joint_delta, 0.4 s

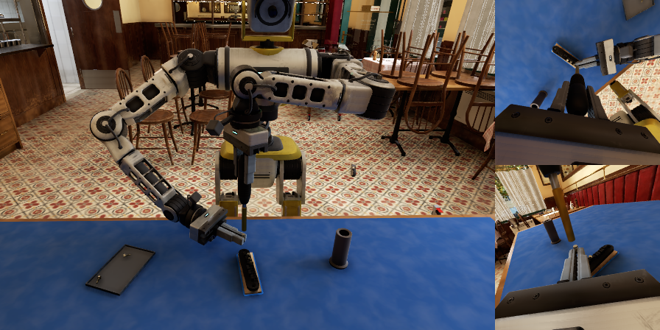R joints 47 52 -106 97 -122 -35 -8, 392 -83 69, 50 86 -12, 86 -50 0, 4. L joints 87 1 -81 86 86 -99 -156, 396 -76 256, 0 -1 -100, -86 -50 0, 31. Torso joints 442. Base. Camera 1024 -98 588, -90 4 -44, 4 100 2

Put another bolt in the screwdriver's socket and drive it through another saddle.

R500500500500500500500503 L490497492495490509497469 B500500500
